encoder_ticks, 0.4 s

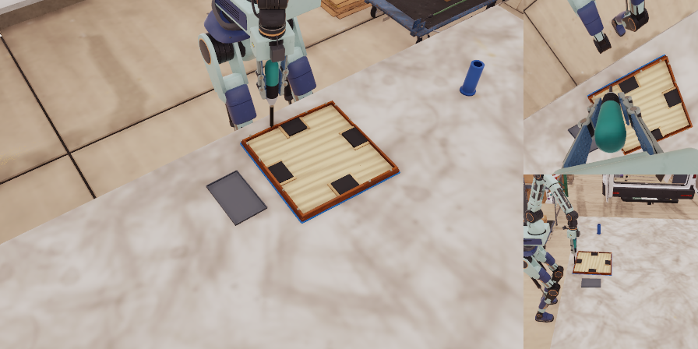R joints 27 17 -6 124 2 40 -17, 354 -200 165, -1 0 -100, 28 96 0, 35. Torso joints 344. Base. Camera 1214 -797 1099, -53 34 -78, 56 83 -1
2350,2238,1983,3459,2075,2502,1851,35,344,0,0,2048

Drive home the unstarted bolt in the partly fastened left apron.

2351,2243,1984,3462,2076,2494,1849,0,343,0,0,2048
